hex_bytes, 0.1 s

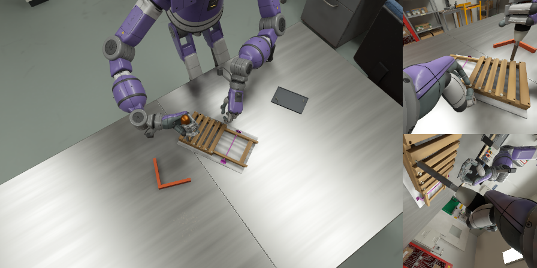R -41 925 464, 74 3 -67, 67 5 74, 0, tips 35 65 102, 20 37 70, 5 35 69, -9 32 63. L 62 1043 611, -41 91 -10, -23 0 97, 3, tips 18 -34 107, 18 -60 108, 7 -44 74, -10 -40 66. Base. Camera 1100, -3 89 45, 100 3 0

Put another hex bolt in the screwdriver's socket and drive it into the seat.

8008008008037D680AFFF8147F7807800800800800800800800800800800800800800800800F90800800800800800800800800800800800800800800800
